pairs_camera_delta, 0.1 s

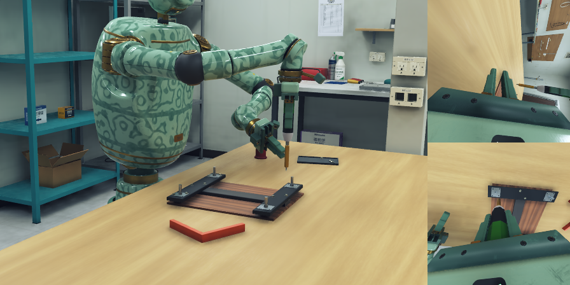R 214 -56 1736, -2 98 20, -11 20 -97, 30. L 222 32 1986, 56 57 -60, 0 -73 -69, 13. Base. Camera 502, 2 -98 -20

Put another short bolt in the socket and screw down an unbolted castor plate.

R: position x=+0 y=+22 z=+5 rotation rx=-0.2 ry=-0.1 rz=+0.0 grip=-29 | L: position x=+17 y=-2 z=+25 rotation rx=-7.9 ry=-14.9 rz=+16.8
